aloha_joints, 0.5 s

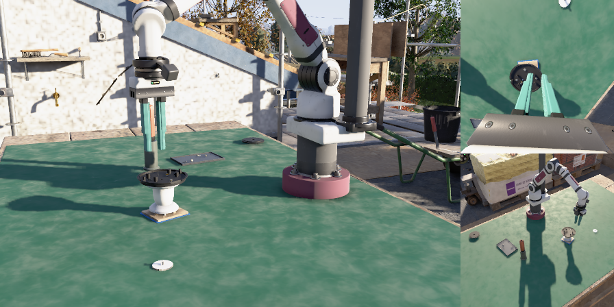R joints -12 31 89 -20 70 74, 429 86 172, -1 -1 -100, 99 16 -1, 18. Camera 615 1044 391, -33 -91 -24, -94 34 -1
[-0.205, 0.547, 1.554, -0.356, 1.226, 1.285, 0.22]

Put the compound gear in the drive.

[-0.415, 0.776, 1.336, -0.337, 1.204, 1.401, 0.22]
